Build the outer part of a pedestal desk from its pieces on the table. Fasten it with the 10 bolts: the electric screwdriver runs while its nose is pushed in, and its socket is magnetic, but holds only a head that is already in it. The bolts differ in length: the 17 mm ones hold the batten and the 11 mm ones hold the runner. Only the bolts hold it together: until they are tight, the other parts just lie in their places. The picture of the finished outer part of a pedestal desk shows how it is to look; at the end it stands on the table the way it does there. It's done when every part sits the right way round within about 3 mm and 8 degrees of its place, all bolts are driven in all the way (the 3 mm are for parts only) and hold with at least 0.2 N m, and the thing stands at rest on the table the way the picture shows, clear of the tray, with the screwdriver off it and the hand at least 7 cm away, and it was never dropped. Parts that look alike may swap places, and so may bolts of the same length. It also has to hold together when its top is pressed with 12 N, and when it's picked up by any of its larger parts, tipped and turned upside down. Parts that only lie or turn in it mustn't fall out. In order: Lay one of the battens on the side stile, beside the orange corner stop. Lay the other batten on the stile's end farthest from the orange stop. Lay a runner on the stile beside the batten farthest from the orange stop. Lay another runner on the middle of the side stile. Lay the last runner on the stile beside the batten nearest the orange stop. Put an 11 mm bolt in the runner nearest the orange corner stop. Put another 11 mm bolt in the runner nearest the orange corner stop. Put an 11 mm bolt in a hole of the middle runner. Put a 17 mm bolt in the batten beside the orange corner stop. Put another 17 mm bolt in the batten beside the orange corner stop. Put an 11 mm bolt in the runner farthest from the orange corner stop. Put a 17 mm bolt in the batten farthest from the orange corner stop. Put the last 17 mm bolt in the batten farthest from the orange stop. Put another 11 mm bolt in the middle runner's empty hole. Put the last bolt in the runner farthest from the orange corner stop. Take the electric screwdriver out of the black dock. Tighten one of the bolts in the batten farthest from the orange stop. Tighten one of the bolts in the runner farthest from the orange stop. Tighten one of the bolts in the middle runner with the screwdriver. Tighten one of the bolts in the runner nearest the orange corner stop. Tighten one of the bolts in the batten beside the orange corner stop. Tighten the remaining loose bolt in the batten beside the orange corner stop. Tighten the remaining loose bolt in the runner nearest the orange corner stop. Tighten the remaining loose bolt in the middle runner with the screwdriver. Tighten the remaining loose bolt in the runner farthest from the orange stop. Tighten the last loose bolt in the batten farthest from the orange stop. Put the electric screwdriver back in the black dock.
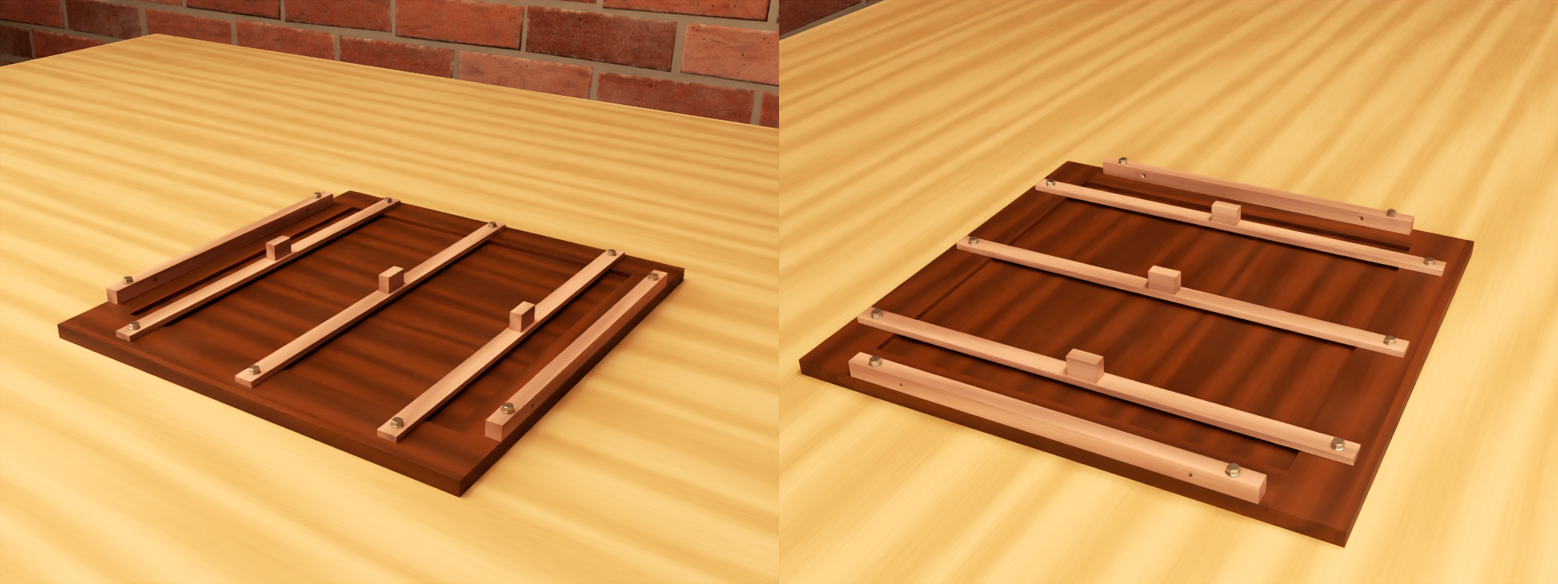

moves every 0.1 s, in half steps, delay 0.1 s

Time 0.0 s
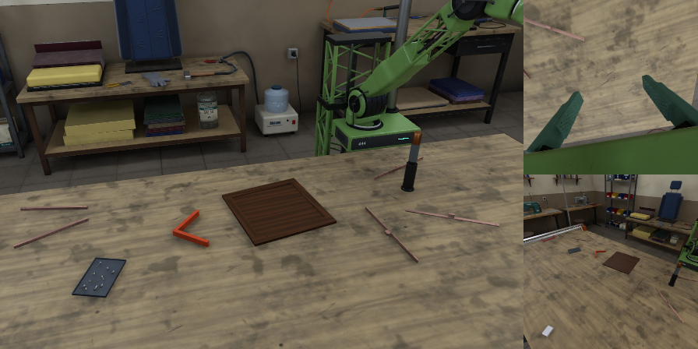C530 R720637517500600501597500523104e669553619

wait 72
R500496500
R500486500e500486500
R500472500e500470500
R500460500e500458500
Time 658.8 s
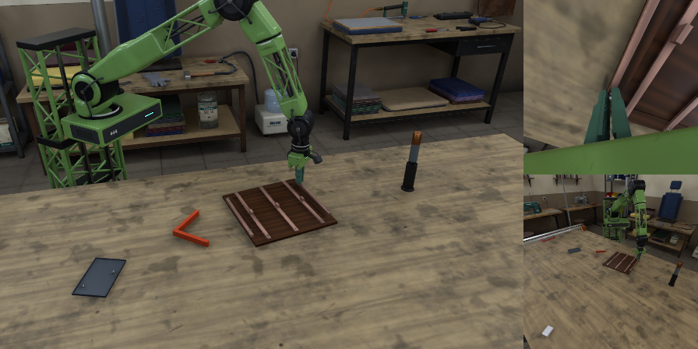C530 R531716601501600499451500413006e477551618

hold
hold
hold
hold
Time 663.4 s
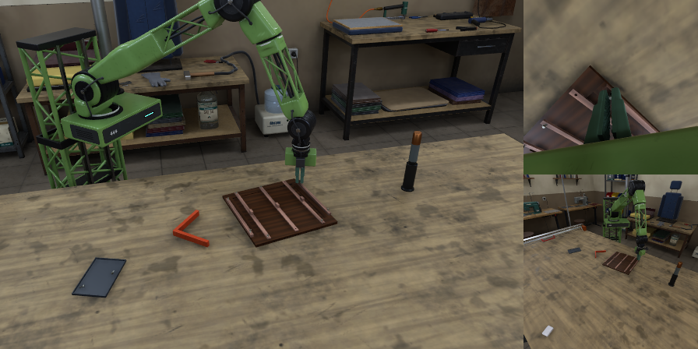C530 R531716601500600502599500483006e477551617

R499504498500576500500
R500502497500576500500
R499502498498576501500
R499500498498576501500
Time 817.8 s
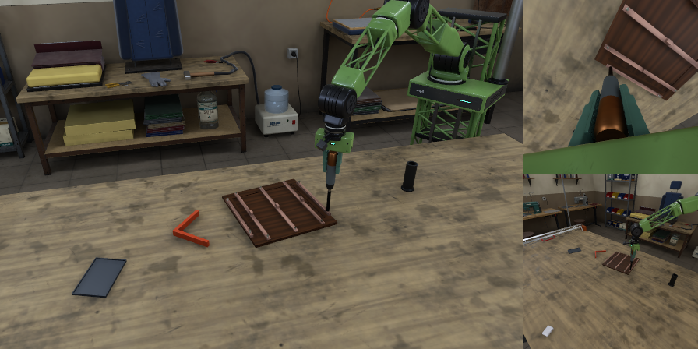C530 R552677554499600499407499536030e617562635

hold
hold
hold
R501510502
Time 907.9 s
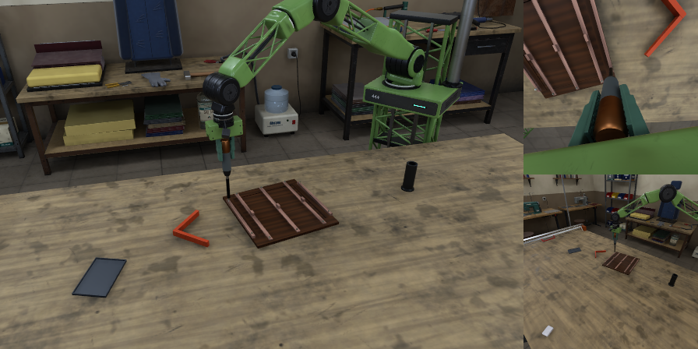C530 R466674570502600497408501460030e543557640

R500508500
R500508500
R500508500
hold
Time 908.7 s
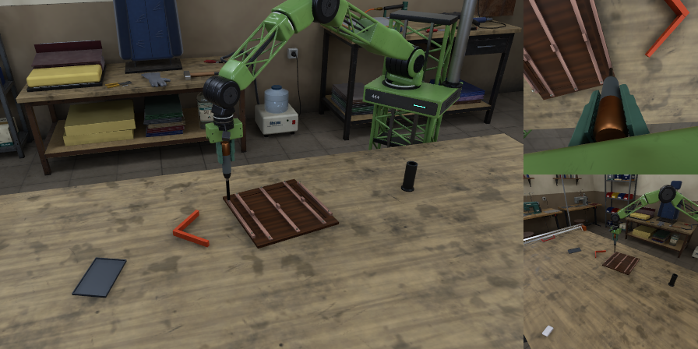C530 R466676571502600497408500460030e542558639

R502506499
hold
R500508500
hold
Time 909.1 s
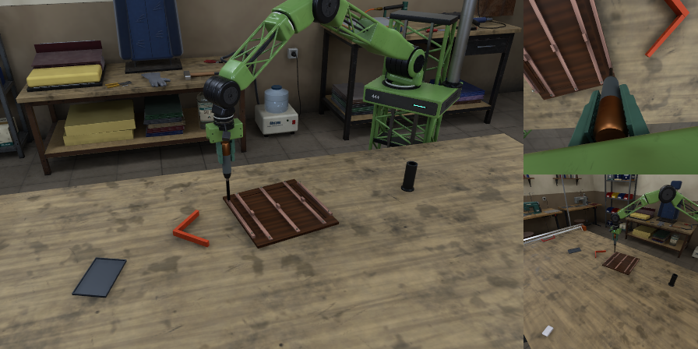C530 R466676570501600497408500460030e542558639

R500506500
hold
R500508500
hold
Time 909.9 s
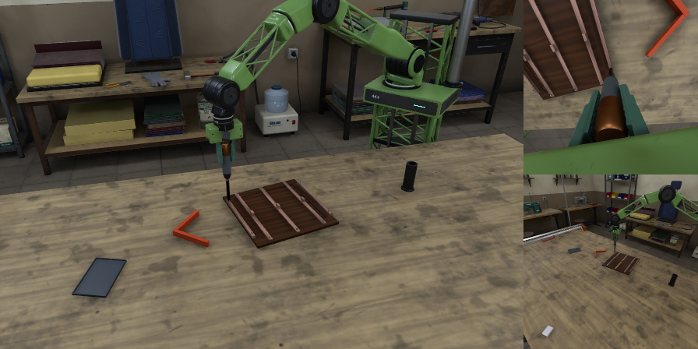C530 R466676571502600497408500460030e542558639

hold
hold
hold
R500508500
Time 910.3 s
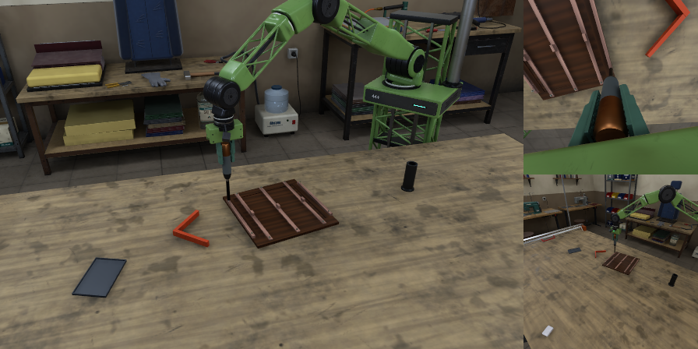C530 R466676570501600497408500460030e542558639

hold
hold
hold
R500508500
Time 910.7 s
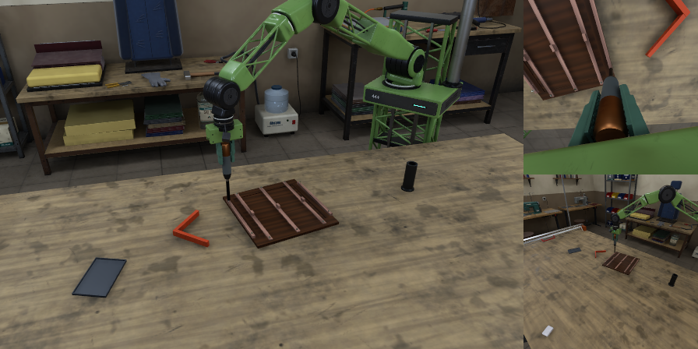C530 R466676570502600497408500460030e542559639

hold
hold
hold
hold
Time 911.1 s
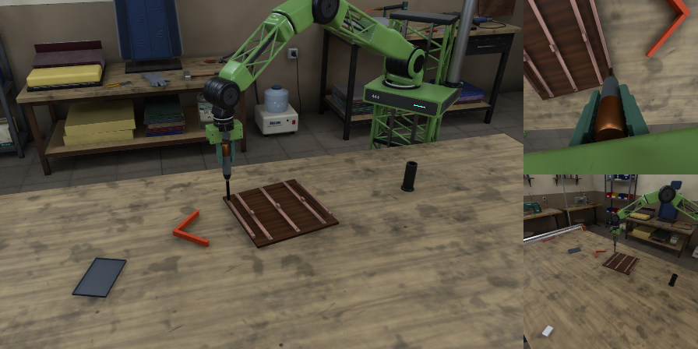C530 R466677570502600497408500460030e542559639

R500508500
hold
hold
hold
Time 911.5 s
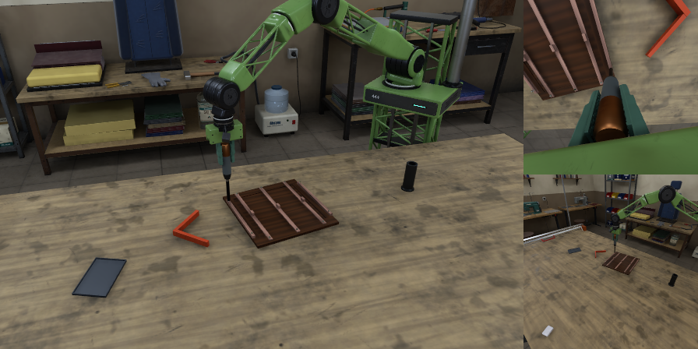C530 R466677570502600497408500460030e542559639

R502508499
hold
hold
R500508500
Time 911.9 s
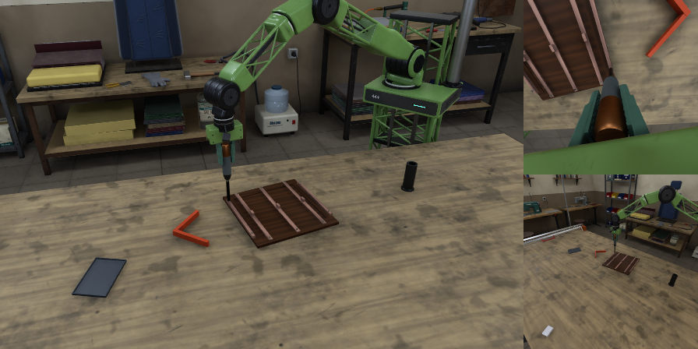C530 R466677570501600498408500460030e542559639

hold
hold
hold
hold
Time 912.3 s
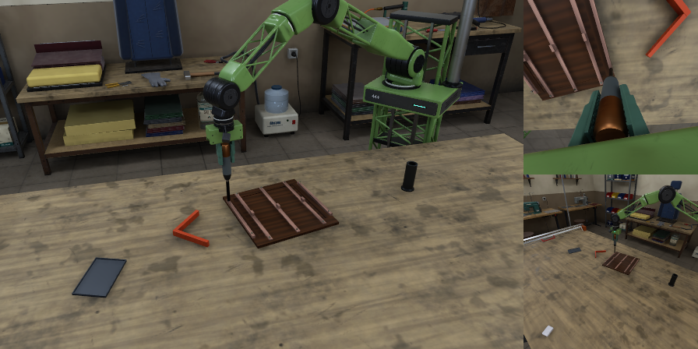C530 R466677570502600497408500460030e542559639

hold
R500508500
hold
hold
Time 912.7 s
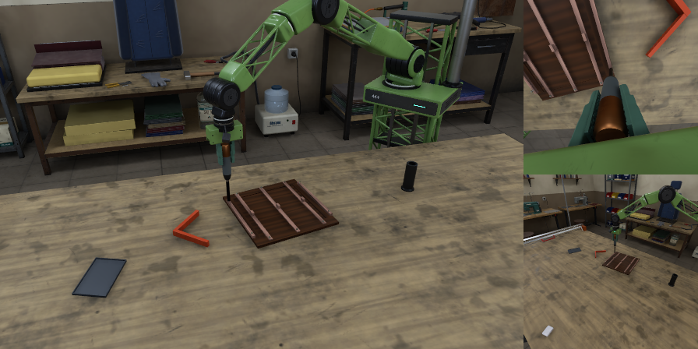C530 R466677570502600497408500460030e542559639

hold
hold
hold
R500508500
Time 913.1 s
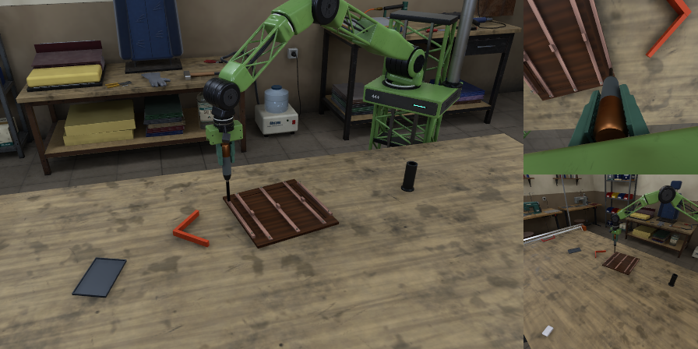C530 R466677570502600497408500460030e542559639

hold
hold
hold
hold
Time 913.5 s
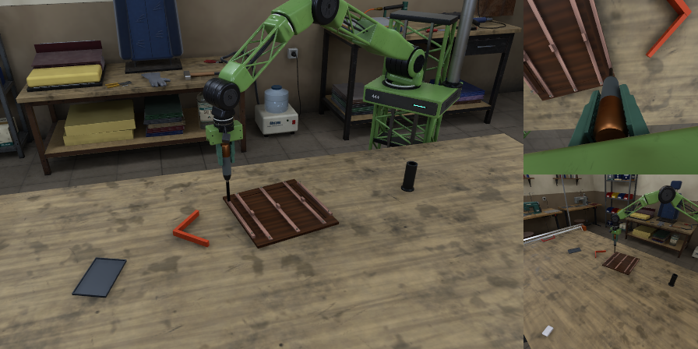C530 R466677570502600497408500460030e542559639

hold
R502508499
hold
hold
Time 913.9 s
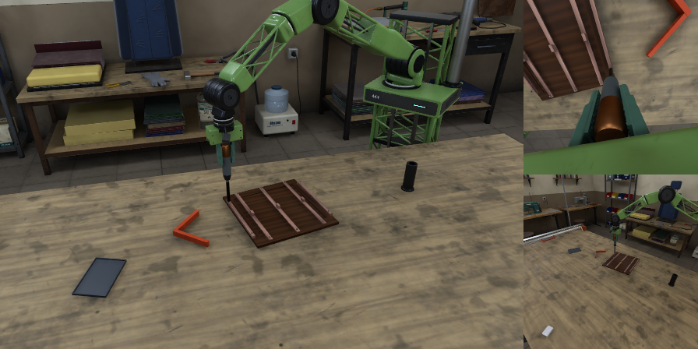C530 R466677570502600497408500460030e542559639

hold
R500508500
hold
hold
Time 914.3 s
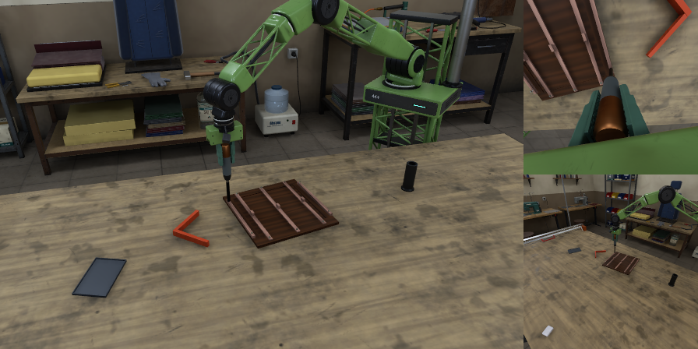C530 R466677570502600497408500460030e542559639

hold
hold
R500508500
hold
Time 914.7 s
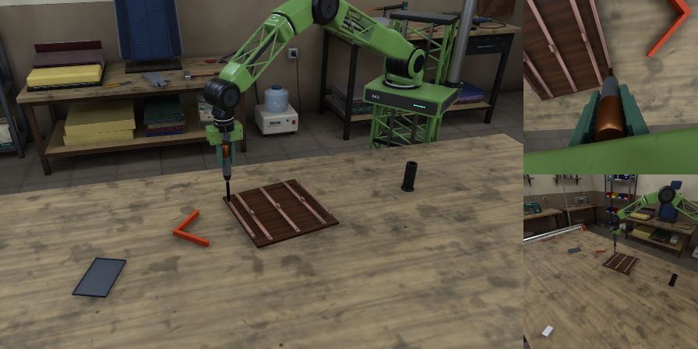C530 R466677570502600497408500460030e542559639

hold
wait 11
R500506500
R503504500498500501500
R505502503495500504500
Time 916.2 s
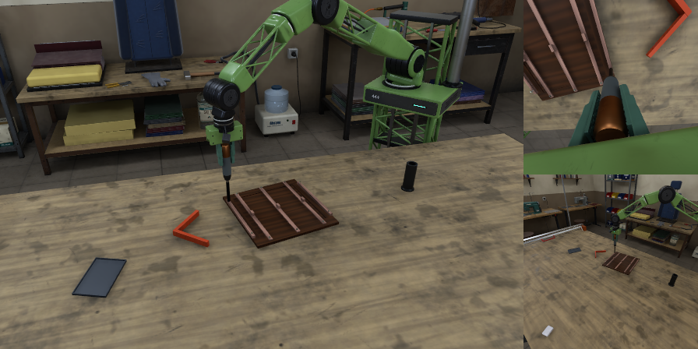C530 R466677570502600497408500460030e542559639

R509502508492500507500
R512504511491500508500
R515504514488500511500
R516504515489500512500
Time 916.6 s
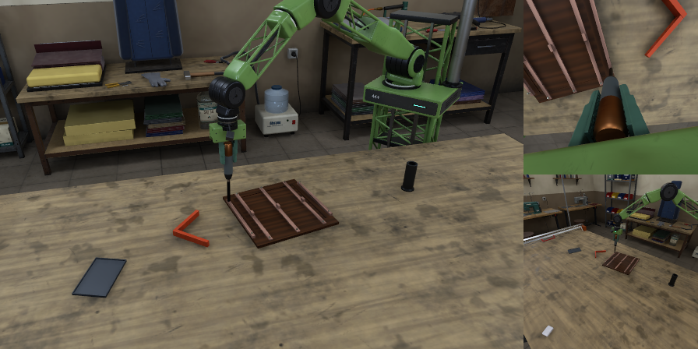C530 R468677572497600493408494460030e544553641

R517506517486502512500
R516506515488500511500
R516506515488500511500
R517508517489500509500
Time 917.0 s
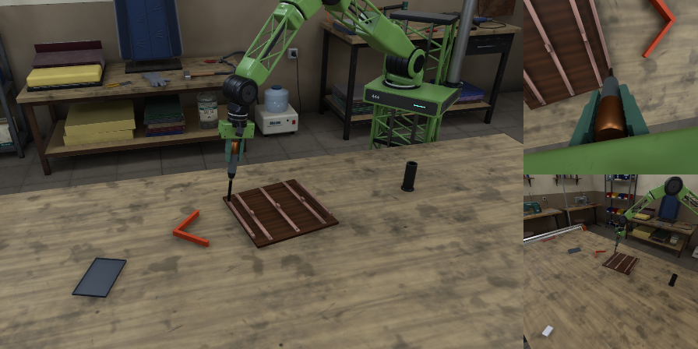C530 R471678575487598483410481461030e548544645

R517510517488500511500
R517508520489500509500
R516508515492500509500
R513506515495500507500
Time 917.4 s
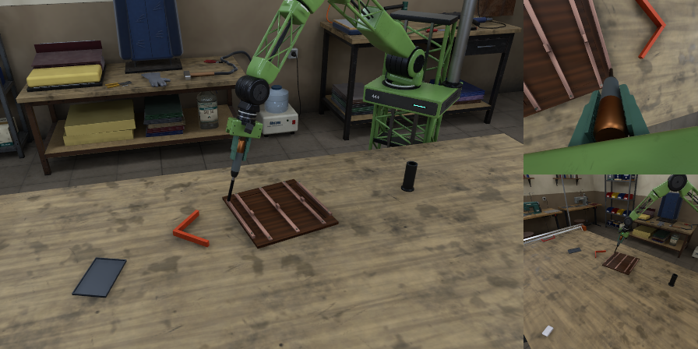C530 R475679578477593473412468464030e551537648

R511498512498500504500
R506486510
R504476505501500502500
R501470502
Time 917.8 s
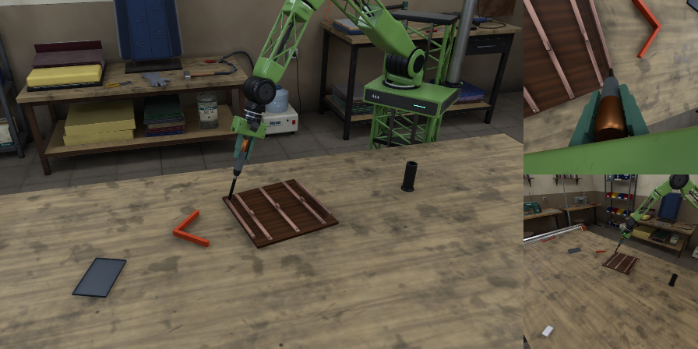C530 R477678581473591470414463465030e553534650

R500472500
R500476500
R500486500
hold
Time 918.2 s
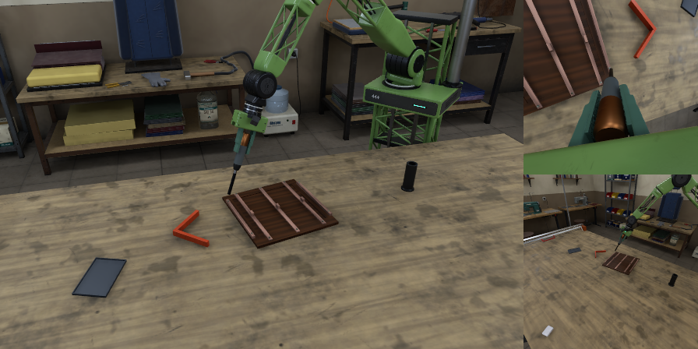C530 R477673581472591470414462465030e555530652

hold
hold
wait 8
R498498501500500497500
R497496503503500495500
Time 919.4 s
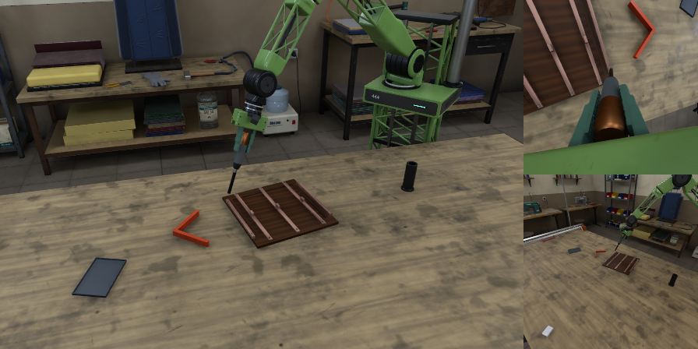C530 R477672581473591470414463465030e555530652

R493496504509500489500
R491494505514500485500
R488494508518500481500
R488492511521500479500
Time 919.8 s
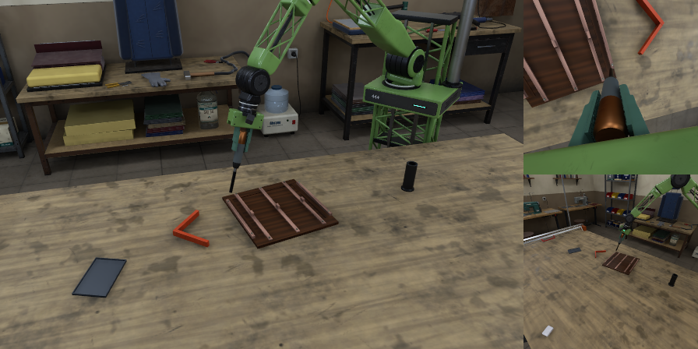C530 R476672582481595477411473463030e553532651

R487492509520500477500
R487494509518500479500
R489498509517500483500
R492506507514500488500
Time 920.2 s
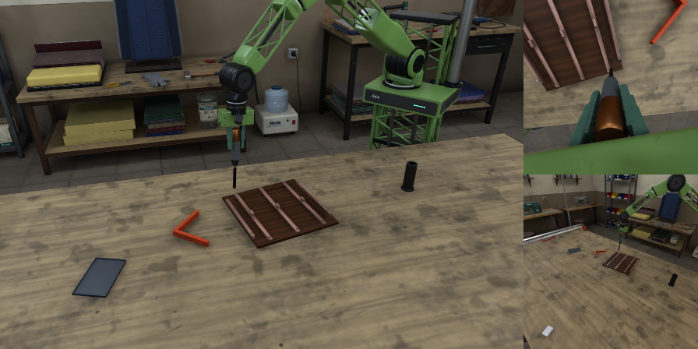C530 R473670584497600491408494460030e548539650

R497508503508500493500
R498508501
R500506500
hold
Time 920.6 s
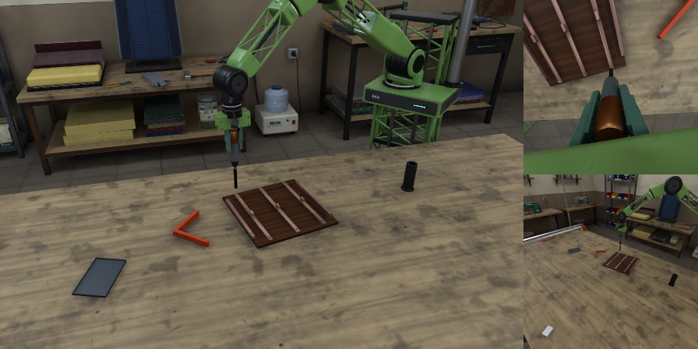C530 R472672585502600496408500460030e545544648

R500498500
hold
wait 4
R500498500502500499500
hold
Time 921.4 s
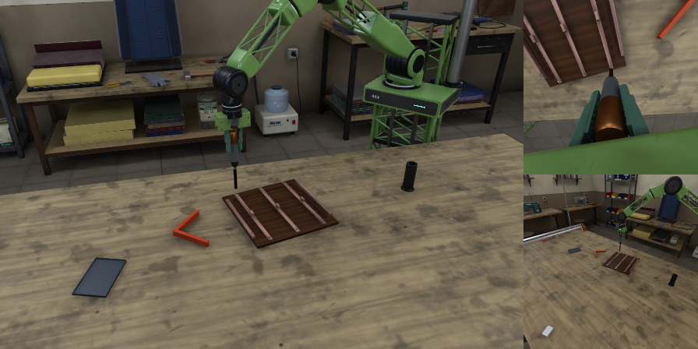C530 R472672585502600496408500460030e545544648

hold
hold
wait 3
R502504493
R504510489
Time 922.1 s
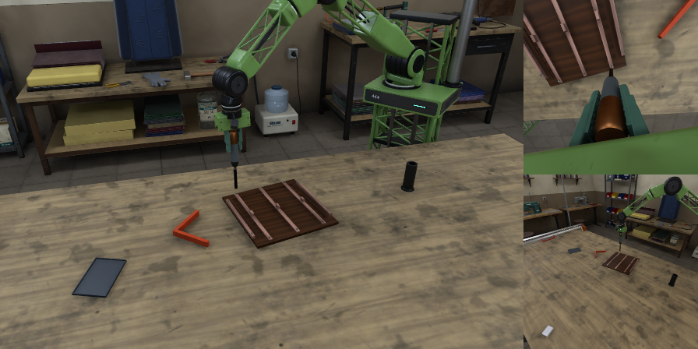C530 R472672585502600496408500460030e545544648

R502514490
R502510496
R500508500
R500510500
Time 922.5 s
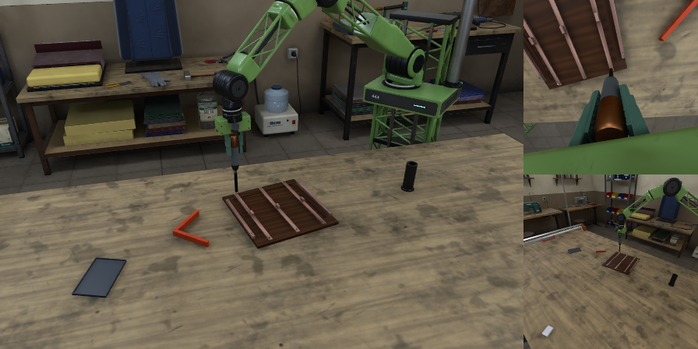C530 R473675583502600497408501460030e545546646

R500510500
R500508500
R501508502
R500510500
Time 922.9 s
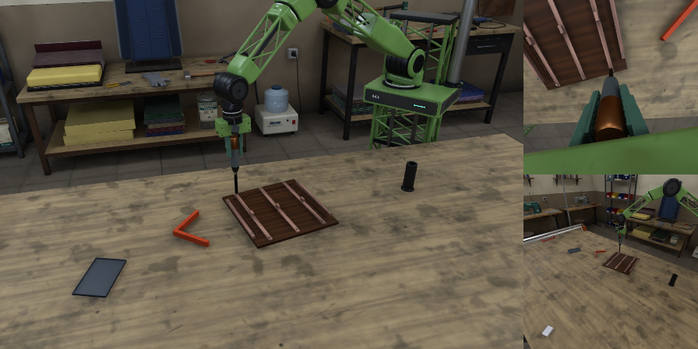C530 R473677583502600496408500460030e544547646

hold
R500506500500500500500
hold
R501508502
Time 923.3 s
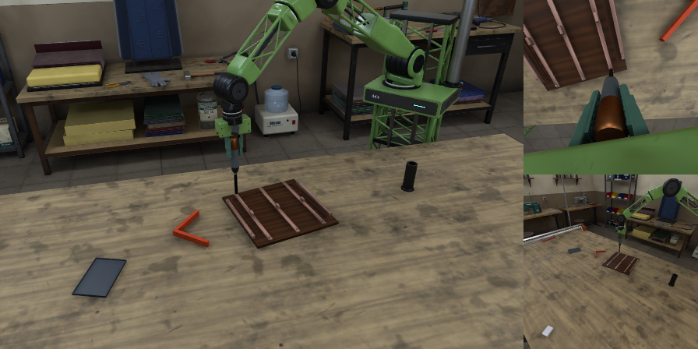C530 R472677583501600496408500460030e544547646

hold
hold
hold
R501508502
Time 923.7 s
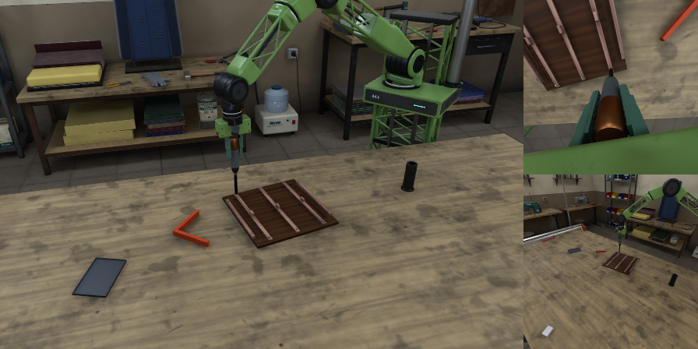C530 R472677583501600496408500460030e544548646

hold
R500508500
hold
R503508500
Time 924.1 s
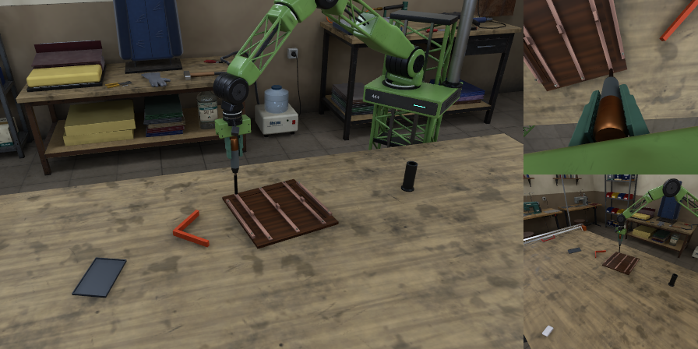C530 R472678583502600496408500460030e544548646

R503508500
hold
hold
R501508502
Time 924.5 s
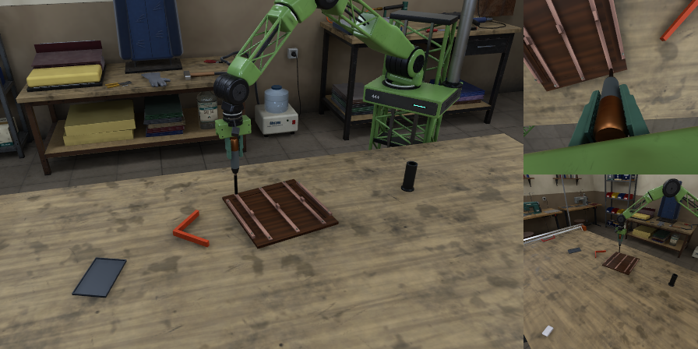C530 R473678583501600496408500460030e544548646

hold
hold
hold
R500510500
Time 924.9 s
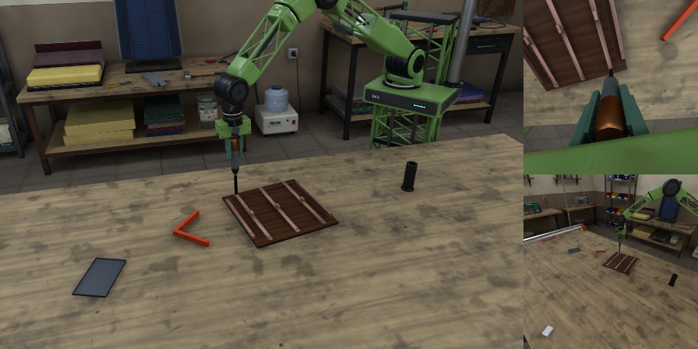C530 R472678583501600496408500460030e544548646

hold
hold
R503508500
hold
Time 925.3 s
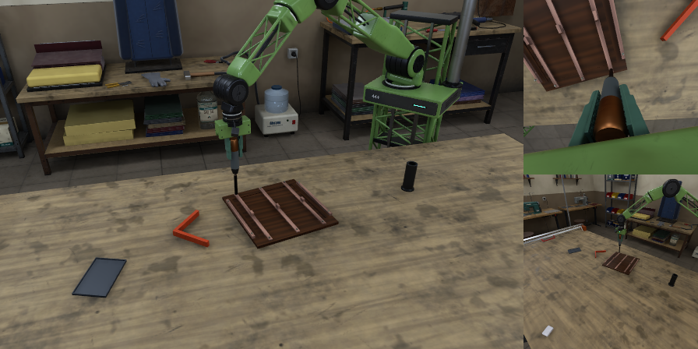C530 R472678583502600496408500460030e544548646

hold
hold
hold
R501510502
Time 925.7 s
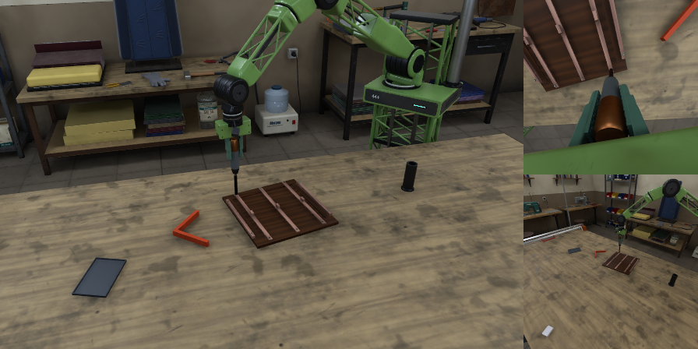C530 R473678583501600496408500460030e544548645

hold
hold
hold
hold
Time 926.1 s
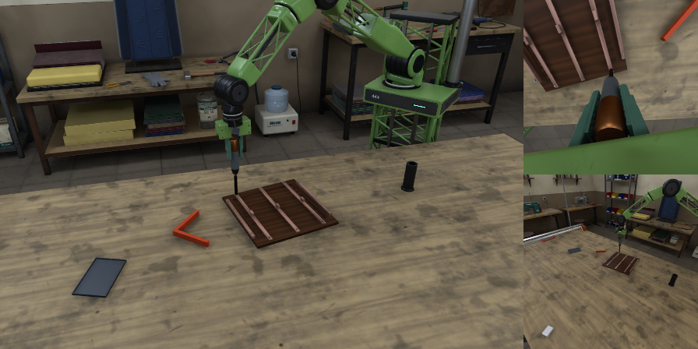C530 R472679583501600496408500460030e544548646

hold
R500510500
hold
hold
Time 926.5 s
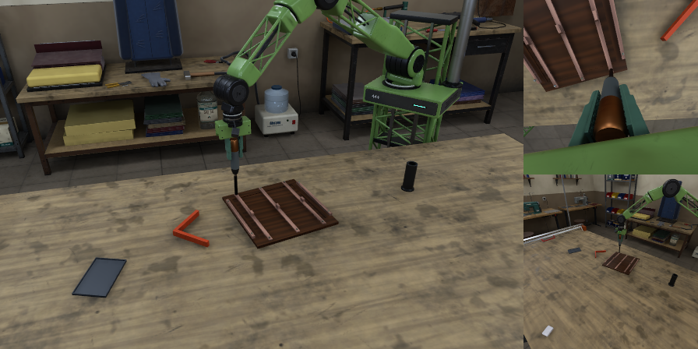C530 R472679583502600496408500460030e544548645

R503508500
hold
hold
hold
